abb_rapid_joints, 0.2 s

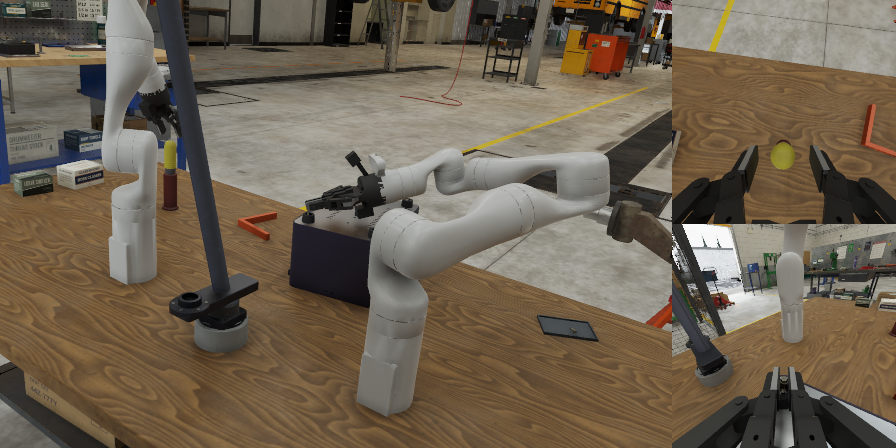R joints -21 82 -78 98 5 57 90, 311 23 198, -68 68 -28, 72 69 -8, 8. L joints -38 11 19 117 -42 39 77, 406 618 239, 49 8 -87, 16 -99 0, 57. Camera -730 -706 627, 79 51 -35, 57 -82 10
T_ROB_R: MoveAbsJ [-20.5,82.3,-78.0,97.9,5.2,57.2,90.3], vmax, fine, tool0;
T_ROB_R: g_MoveTo 8.4;
T_ROB_L: MoveAbsJ [-37.8,11.0,19.0,117.2,-42.4,38.7,77.4], vmax, fine, tool0;
T_ROB_L: g_MoveTo 56.6;

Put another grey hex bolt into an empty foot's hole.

T_ROB_R: MoveAbsJ [-20.6,81.6,-78.6,97.9,4.7,57.5,89.7], vmax, fine, tool0;
T_ROB_R: g_MoveTo 0.0;
